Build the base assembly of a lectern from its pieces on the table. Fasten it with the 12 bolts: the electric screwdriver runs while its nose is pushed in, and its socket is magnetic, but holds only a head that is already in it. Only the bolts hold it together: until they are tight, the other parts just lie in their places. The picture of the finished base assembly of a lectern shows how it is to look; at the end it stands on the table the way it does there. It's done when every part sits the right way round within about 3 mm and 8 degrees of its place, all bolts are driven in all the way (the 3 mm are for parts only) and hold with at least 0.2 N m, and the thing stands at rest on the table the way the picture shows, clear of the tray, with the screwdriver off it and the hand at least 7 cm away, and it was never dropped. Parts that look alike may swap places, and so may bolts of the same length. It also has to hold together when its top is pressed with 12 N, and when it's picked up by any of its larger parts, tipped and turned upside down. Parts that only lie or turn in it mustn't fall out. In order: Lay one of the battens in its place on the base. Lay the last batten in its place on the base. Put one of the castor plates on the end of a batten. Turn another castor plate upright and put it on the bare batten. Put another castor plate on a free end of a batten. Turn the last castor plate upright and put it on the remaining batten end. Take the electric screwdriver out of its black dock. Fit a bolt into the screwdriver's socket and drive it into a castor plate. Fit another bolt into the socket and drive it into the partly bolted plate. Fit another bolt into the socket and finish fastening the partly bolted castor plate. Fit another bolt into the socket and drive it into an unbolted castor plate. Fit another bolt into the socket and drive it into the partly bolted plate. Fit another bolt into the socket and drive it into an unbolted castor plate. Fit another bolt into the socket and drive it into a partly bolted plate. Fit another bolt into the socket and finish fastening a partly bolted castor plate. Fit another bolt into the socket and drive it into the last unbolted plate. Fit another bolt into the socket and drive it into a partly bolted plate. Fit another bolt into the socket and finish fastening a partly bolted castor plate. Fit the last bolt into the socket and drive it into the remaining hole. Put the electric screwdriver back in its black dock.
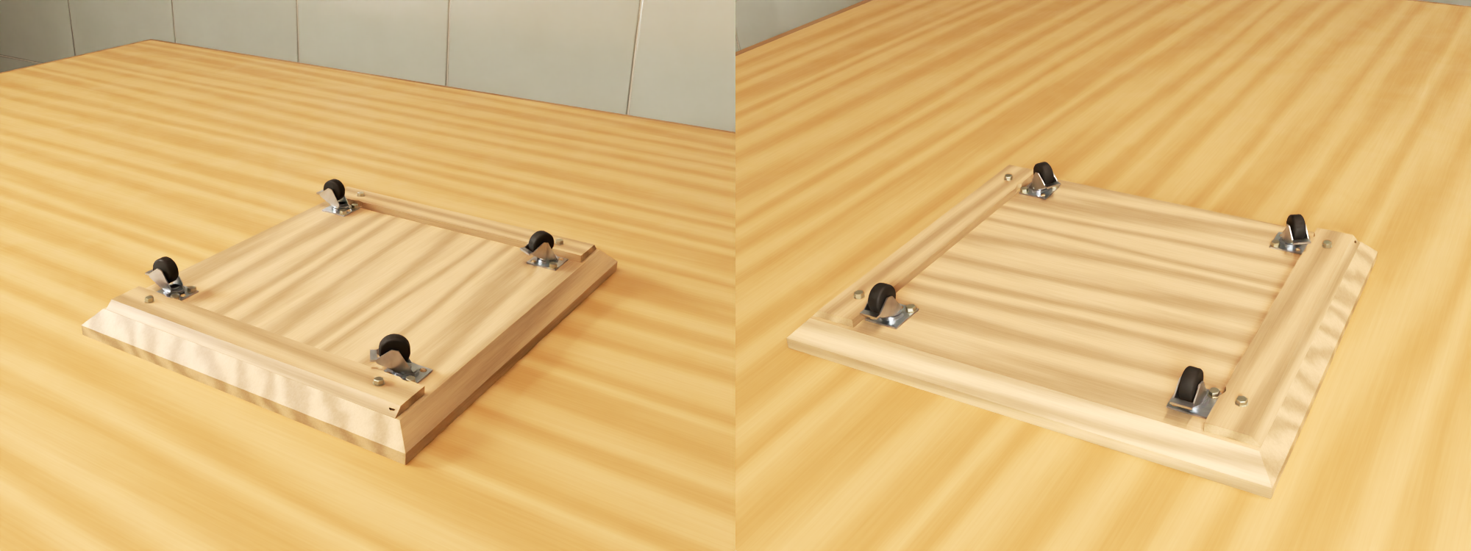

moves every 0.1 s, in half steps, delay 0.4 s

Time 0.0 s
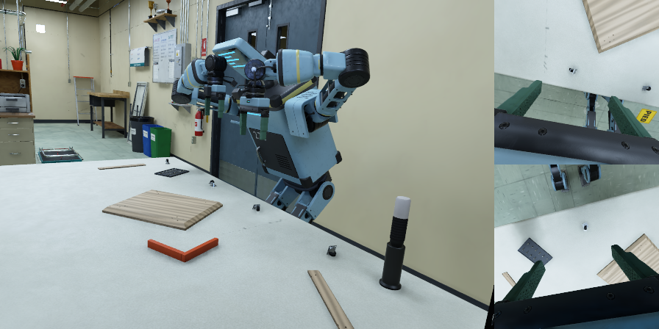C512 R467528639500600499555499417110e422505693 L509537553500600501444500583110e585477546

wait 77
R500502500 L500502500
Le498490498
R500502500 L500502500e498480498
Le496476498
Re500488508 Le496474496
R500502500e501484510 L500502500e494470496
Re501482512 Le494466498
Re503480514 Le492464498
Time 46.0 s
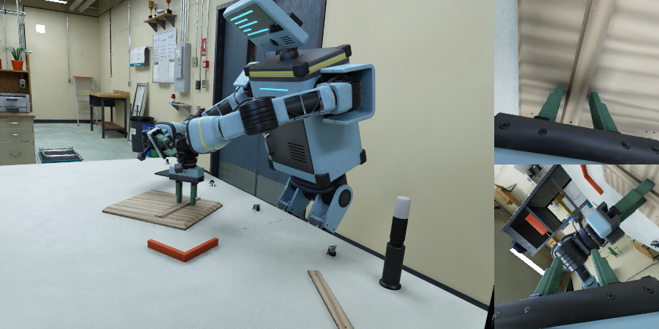C512 R438553565555500417541587527048e446543677 L455598548500600500407501536043e512517504

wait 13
R500500500502500502500 L498498500
R504500500506502504500 L498492500
R510508501515506509460 L498482494500504500460e498482496
R520520501529508516460 L495472486500514500460
R528532500539512522460 L491472477500526500460
R530544502548516525469 L488478469500536500500
R532548506552516527500 L484482461502544500500
R531546508552514525500 L483488457502548502500
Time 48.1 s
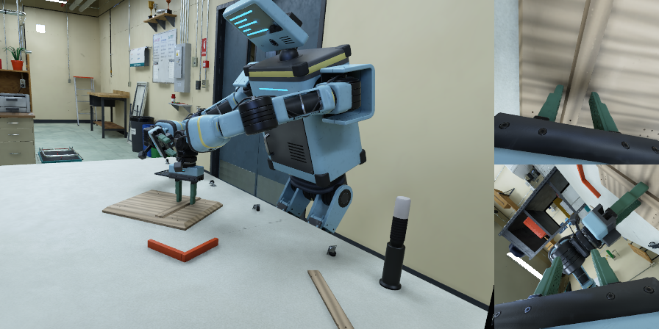C512 R439554566553510416537586534038e445538681 L454596547500600500408500539033e512513503

R529546508549514521500 L483494455500548502500
R529546508549516521500 L483494455500550500500
R533548510555516521500e477490449 L481494449500556500500e504492492
R533548512559518520500 L479494443502560502500
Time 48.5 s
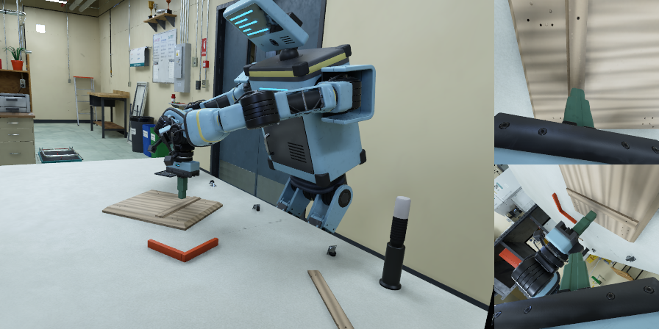C512 R446563566538548421527576560000e439524684 L451591540500600501423500563000e513512500

R535550512563520520500 L476492437502566502500
R537550516567520520500 L474490433500572500500
R537550516563518518500 L474492433500574500500
R531546512553516513500 L474492437502570500500
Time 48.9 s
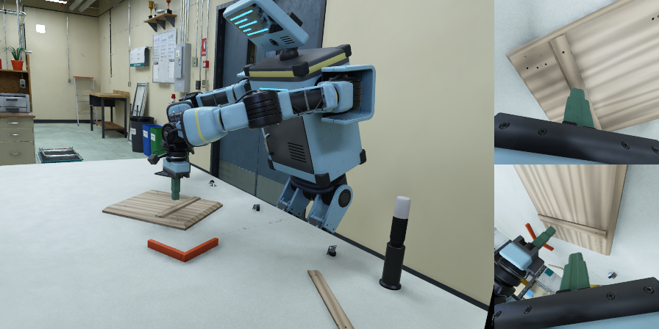C512 R454574568520580443524552582000e434520673 L447590530500600501454499589000e514511498

R523538509535510508500 L479500445502560500500e489502517
R512530505518504505500 L484506459500548500500
R506522504508502502500 L488512475498530502500
R502516500 L493516488500516500500
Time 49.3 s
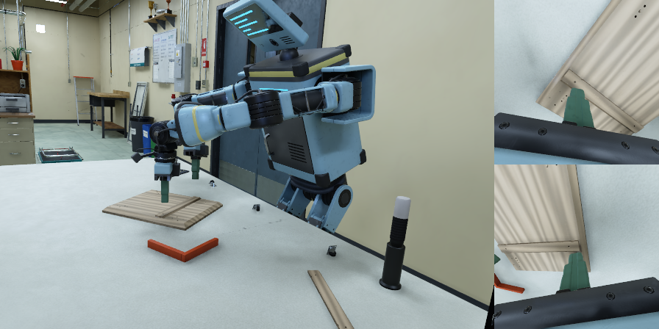C512 R461584571502599484532515594000e432523649 L442587515501600503505497600000e514512499

R502508500 L498514494500506500500
L500512498
L500508500
hold
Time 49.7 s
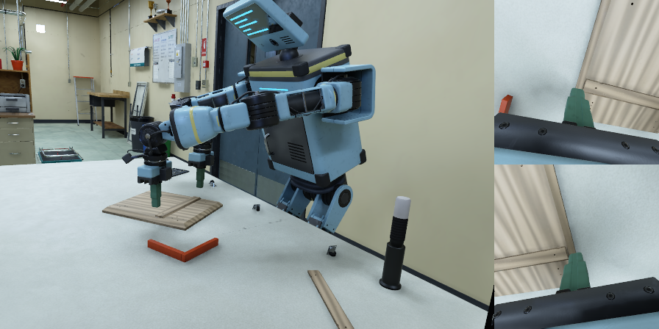C512 R464590572499600496535504593000e433525644 L439589508502600504534496594000e512514503

hold
hold
hold
hold
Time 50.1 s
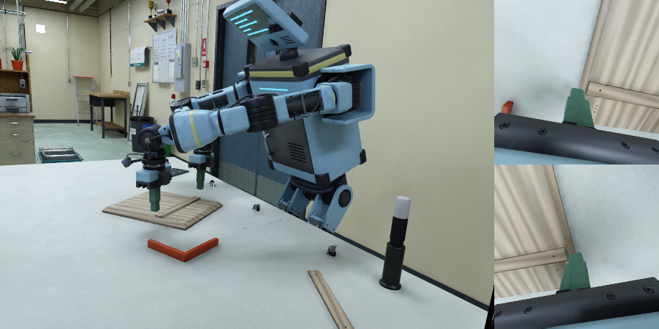C512 R464591572499600496535504594000e433526644 L439591507502600504536496593000e512515503

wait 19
R500504498 L500502502
R500510496 L500508504
R500516494502502500500 L502516504
R500522492 L502524506500502500500
R499526490 L502528506
R498522492 L502524504
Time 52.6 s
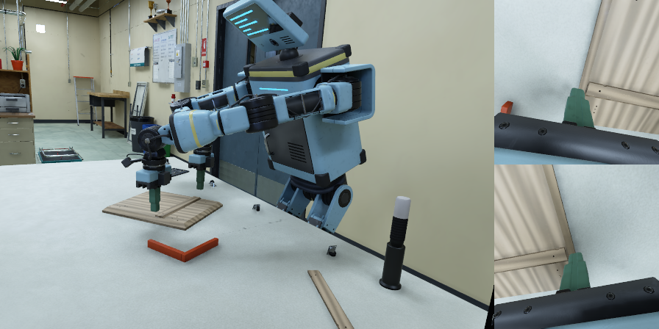C512 R464592572499600496535504594000e434526644 L439592508502600504536496593000e512515503

R500516496 L502514504
R500508496 L502506506
R498504494 L504504506
R497502490 L504502508
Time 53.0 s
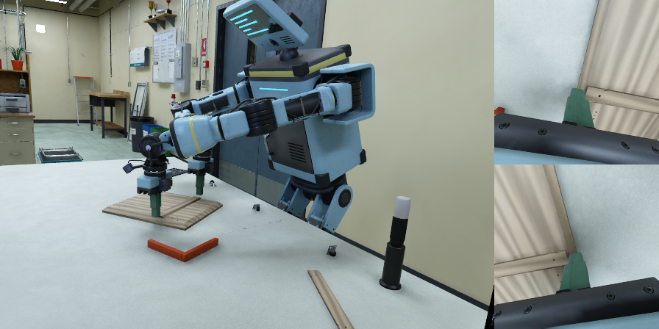C512 R464597570499600497536503593000e435529642 L439597509502600504536496593000e512518505

R497502490 L504502508
R495500490 L503500510
R495500488498502500500 L503500514
R493500486 L503500516
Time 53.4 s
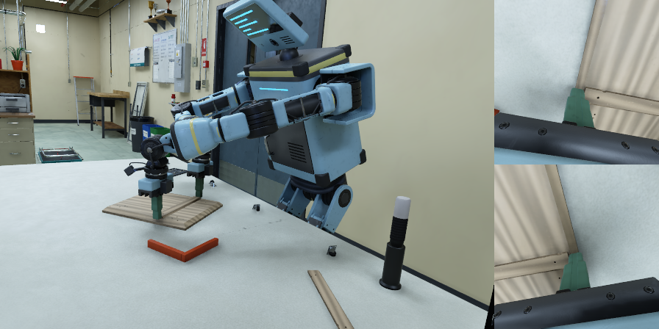C512 R463598569499600497536503593000e435529641 L440598510502600503536496593000e512519505

L503500518
hold
L503502518
hold
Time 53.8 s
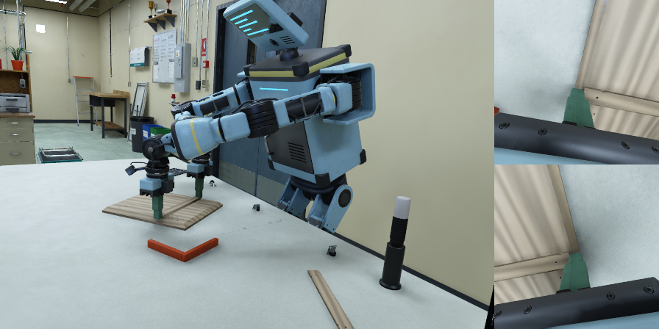C512 R463598569500600499536501593000e435529640 L440598510502600502536498593000e512518504

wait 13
R493500486
R493496486 L503500518
R493492486 L503496518
R495484484 L505488518
R499474484 L509480517
R509470481 L519476513
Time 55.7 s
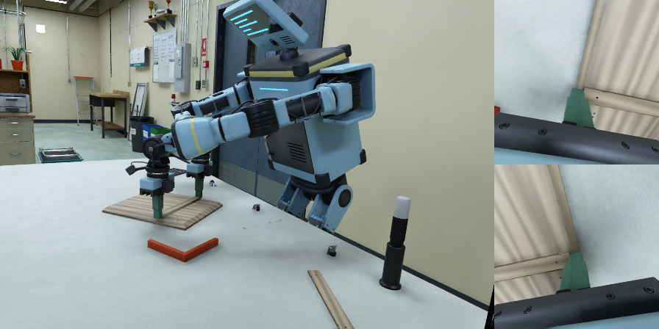C512 R463598569500600499536501593000e435529640 L440598510501600501536498593000e513518503

R519470479494500502500 L533478508e522476459
R534476472 L544484501
R546484467 L556490499506500498500
R546492467 L556496499
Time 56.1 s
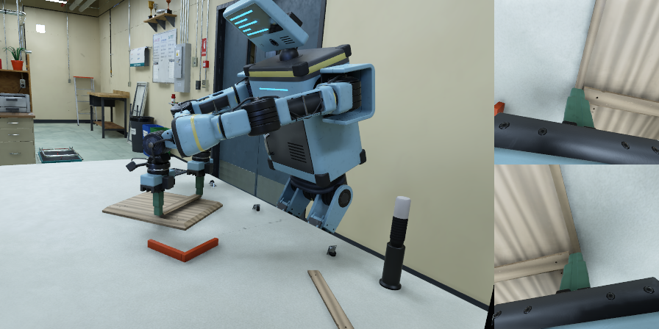C512 R465594568500600499536501593000e435528639 L442594509501600501536499593000e514515500

R538496470e512502465 L550502503
R525500474 L537508510
R511502479 L523508515
R501504484 L513510519
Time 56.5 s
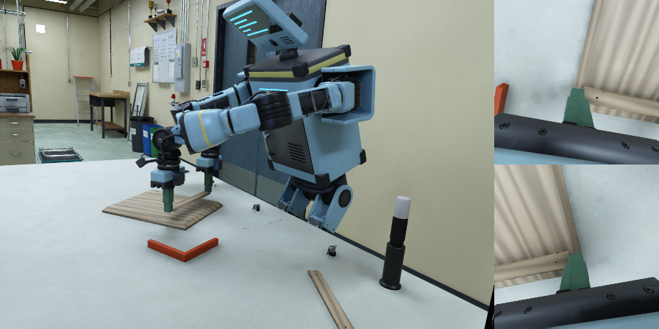C512 R475592564500600499536501593000e437530632 L452591505501600501535499594000e522511489

hold
L505504520
L505502520
hold
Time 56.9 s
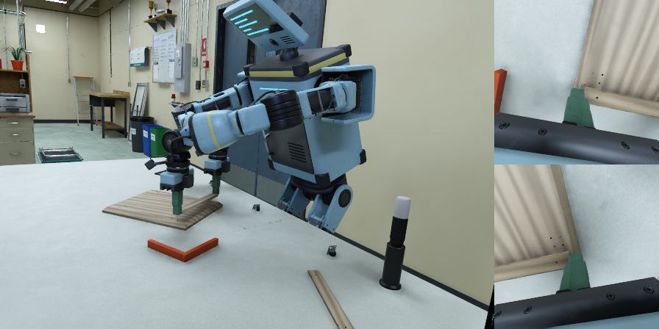C512 R480593563500600500536500593000e439530628 L456592504501600501535499594000e526511485

hold
L505502520
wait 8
R489498489 L509508519
R489504489 L513512519
R489510489 L515518517
R489512489 L513522517
R491510488 L509522517
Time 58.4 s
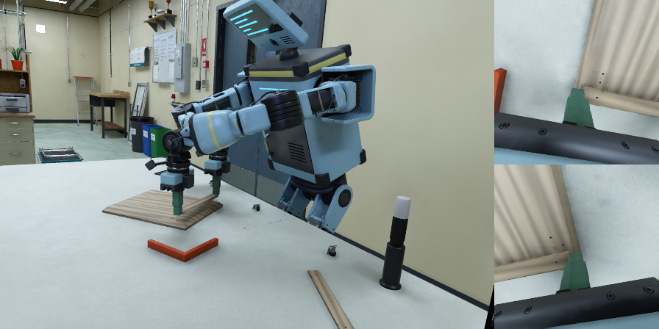C512 R480593563500600499536501593000e439531628 L457592504501600501535499594000e526511485

R495506486 L503518520
R495502486
hold
hold
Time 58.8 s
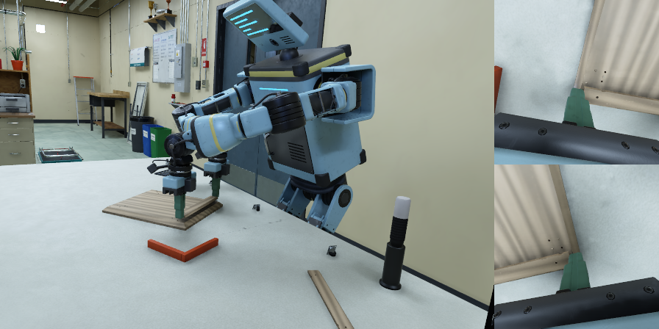C512 R479596563500600499535500593000e439532629 L458595504501600501535499594000e527513484

hold
hold
hold
hold
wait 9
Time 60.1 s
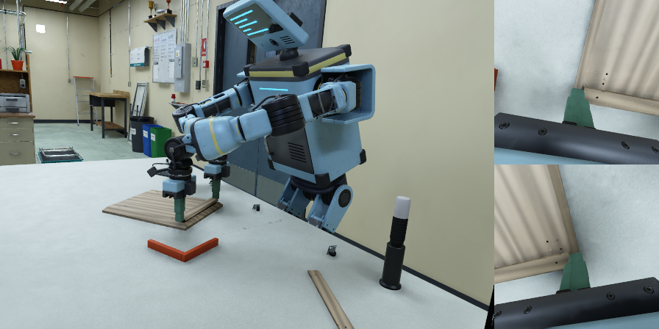C512 R479597563500600499536501593000e439532629 L458597504501600501535499594000e527513485

R493498486 L505504518
R493500484 L505506518
R493502484 L503508518
R491502487 L503508520
R491502488 L503508520
R491504487 L501508520
R493504486 L501508520
hold
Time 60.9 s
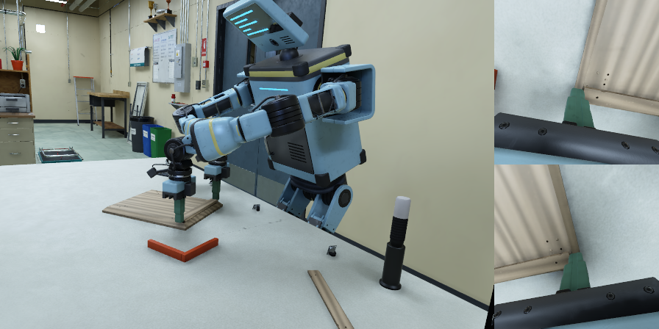C512 R480598563500600499535501593000e440533629 L458597503501600501535499594000e527514485

hold
hold
hold
hold
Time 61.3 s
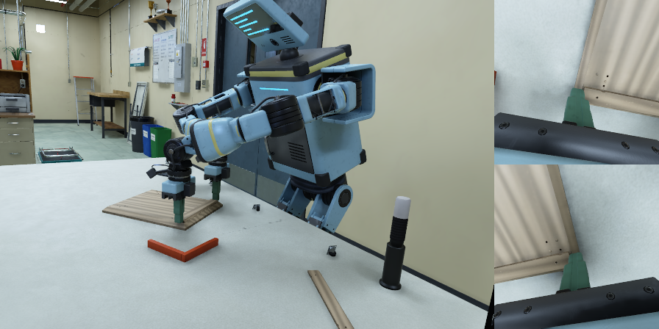C512 R480598563500600499536501593000e440533629 L457598504501600501535499594000e526514486

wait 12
L503508518
L503508518
R493502486
L503506518
R493504486
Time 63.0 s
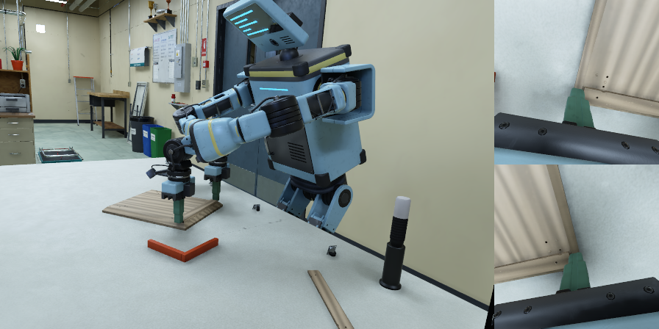C512 R480598563500600499536501593000e440533629 L457598504501600501535498594000e526515486

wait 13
L501506518
hold
hold
L501508518
hold
hold
hold
hold
hold
hold
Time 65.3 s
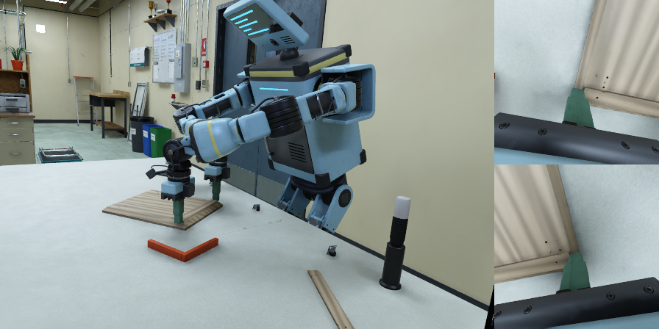C512 R480598563500600499536501593000e440533629 L457598504502600501535498594000e526515486

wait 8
R493504490 L499506516
R496504492 L497506512
R498504496 L496506508
R498502500 L494504504
R500498504 L494500500
R502488508 L492490496
R503476510 L496476492
R502470508 L497470490
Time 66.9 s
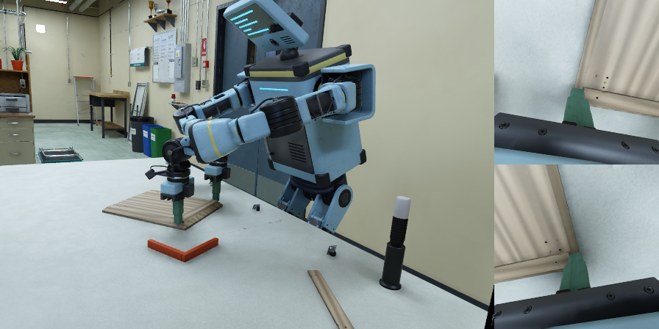C512 R480598563499600497536503593000e440534630 L457598504503600503536497593000e526515487

R502474508 L500476492
R502482506 L500486496
L498494498
hold
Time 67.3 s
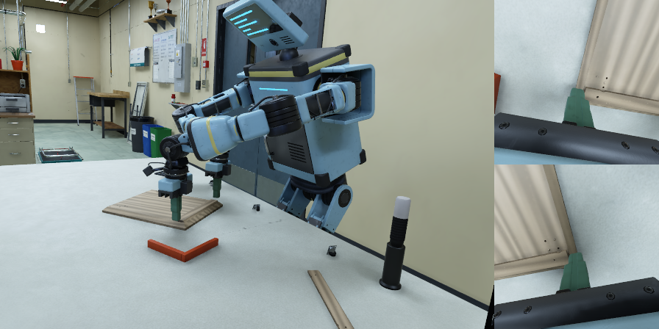C512 R480594565499600496536504593000e438532631 L456594503502600503536496593000e526513486

L500500500
hold
hold
hold
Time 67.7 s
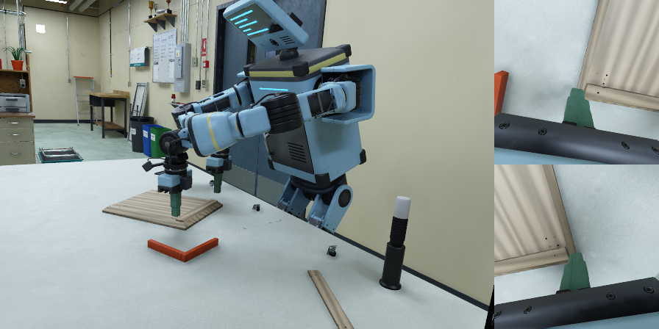C512 R480592565499600497536503593000e438531631 L455592502502600504536496593000e526512486

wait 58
R500496500
R500490500
R500476500
R500460500e490474495
R498444500
R498430500
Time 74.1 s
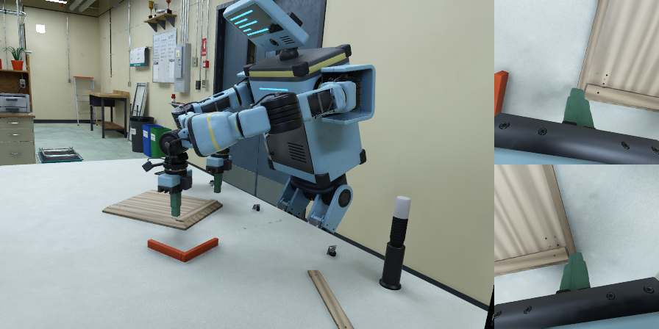C512 R480591565499600497536504593000e438531631 L456592502502600504536496593000e526512486

R498426500
R500432498
R502446498
R502462500
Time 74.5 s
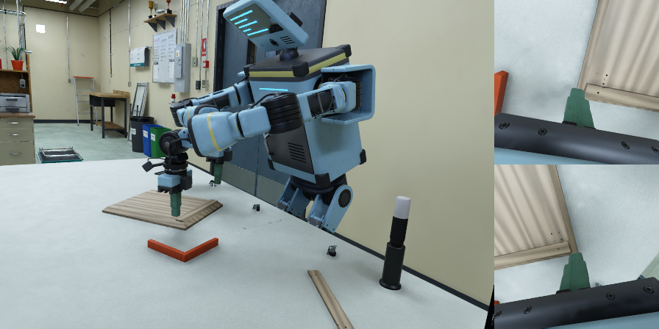C512 R480579566499600496536504593000e436524630 L456592502502600504536496593000e526512486

R500478500
R498490500
hold
hold
